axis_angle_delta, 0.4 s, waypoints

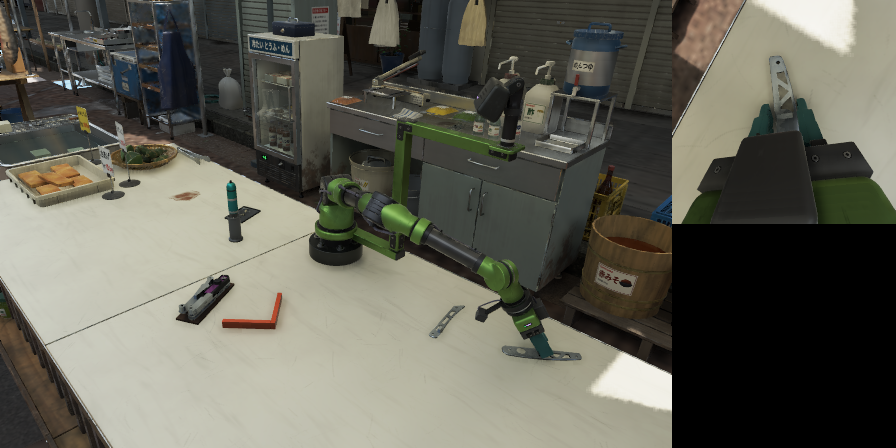R -16 670 29, -36 43 -83, 76 65 0, 36. Camera 954 982 785, -62 -64 -45, -72 69 1

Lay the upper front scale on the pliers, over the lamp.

position: -0.1 -0.1 -0.7; rotation: -0.16 0.11 -0.98 0.3
